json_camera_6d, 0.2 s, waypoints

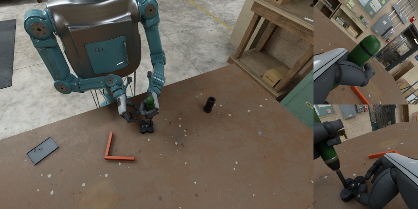R -92 65 825, 76 57 31, -31 74 -59, 6, tips 18 32 107, 18 62 108, 6 44 74. L -79 48 700, -76 53 -38, -64 -67 37, 0, tips 35 -64 103, 20 -38 67, 5 -38 66. Base. Camera 744, 3 -61 -79
{"right": {"position": [-0.092, 0.065, 0.825], "rotation": [0.569, -0.353, -0.743, -0.313, 0.743, -0.592], "gripper": 0.006, "thumb": [0.018, 0.032, 0.107], "index": [0.018, 0.062, 0.108], "middle": [0.006, 0.044, 0.074]}, "left": {"position": [-0.079, 0.048, 0.700], "rotation": [0.056, -0.528, -0.847, -0.645, -0.667, 0.373], "gripper": 0.000, "thumb": [0.035, -0.064, 0.103], "index": [0.020, -0.038, 0.067], "middle": [0.005, -0.038, 0.066]}, "base": [0.000, 0.000, 0.000]}

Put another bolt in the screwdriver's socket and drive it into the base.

{"right": {"position": [-0.091, 0.067, 0.825], "rotation": [0.570, -0.351, -0.743, -0.313, 0.744, -0.591], "gripper": 0.006, "thumb": [0.018, 0.032, 0.107], "index": [0.018, 0.061, 0.107], "middle": [0.006, 0.044, 0.074]}, "left": {"position": [-0.080, 0.059, 0.715], "rotation": [0.087, -0.530, -0.844, -0.630, -0.685, 0.365], "gripper": 0.000, "thumb": [0.034, -0.065, 0.102], "index": [0.021, -0.046, 0.058], "middle": [0.004, -0.048, 0.058]}, "base": [0.000, 0.000, 0.000]}
